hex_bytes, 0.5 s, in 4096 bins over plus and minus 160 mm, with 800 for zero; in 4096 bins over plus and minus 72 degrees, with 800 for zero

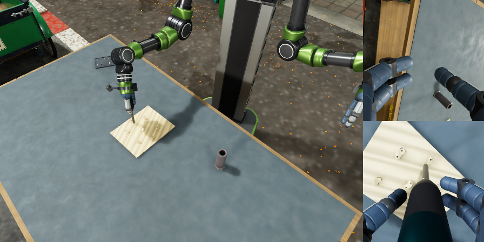R -233 862 776, 1 100 -3, -7 3 100, 39, tips 0 -29 145, 12 28 146, -12 28 147. L 612 735 584, -31 84 -45, -50 -55 -67, 26, tips 0 22 146, 12 -21 147, -12 -21 147. Base. Camera 992, 0 78 63, 100 0 0

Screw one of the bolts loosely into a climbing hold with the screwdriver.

81380E8047E1820802B0A800800800800800800800800800800800800800800800CB4800800800800800800800800800800800800
